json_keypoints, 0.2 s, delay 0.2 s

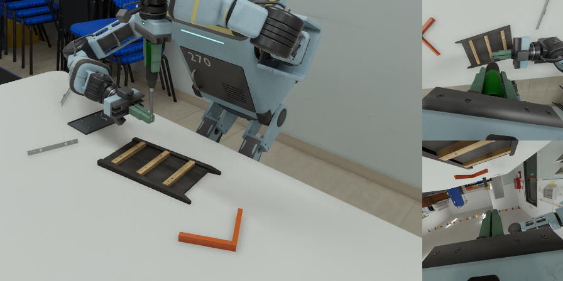R 470 70 906, -1 100 -10, -100 -1 0, 2. L 471 80 1063, 0 -1 -100, -33 -94 1, 31. Base. Camera 1222 830 1461, -70 -51 -50, -62 78 8
{"right": {"points": [471.1, -49.6, 917.7, 481.1, 69.9, 905.8, 459.5, 69.8, 905.8]}, "left": {"points": [471.2, 80.8, 1182.9, 462.5, 56.2, 1063.0, 479.5, 104.1, 1062.8]}, "base": [0.0, 0.0, 0.000]}

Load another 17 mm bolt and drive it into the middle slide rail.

{"right": {"points": [470.8, -49.5, 919.8, 479.8, 70.1, 909.1, 459.8, 69.9, 909.1]}, "left": {"points": [470.9, 80.6, 1177.5, 467.6, 70.7, 1057.5, 474.3, 89.6, 1057.5]}}
